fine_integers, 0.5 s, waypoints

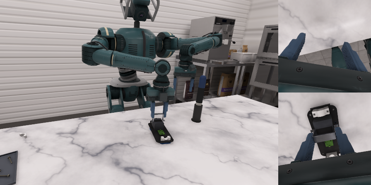R 512 -89 70, 1 0 -100, 24 97 0, 43. L 381 139 131, 0 1 -100, -50 -86 -1, 76. Base. Camera 1050 -436 373, -86 40 -31, 41 91 4
51191,-8864,7027,3717,31134,-25,4314,38062,13935,13125,-30264,8169,14,7642,0,0,0

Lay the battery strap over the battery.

51194,-8815,4359,3727,31125,-9,3324,38055,13931,13123,-30266,8171,23,7642,-5,5,0
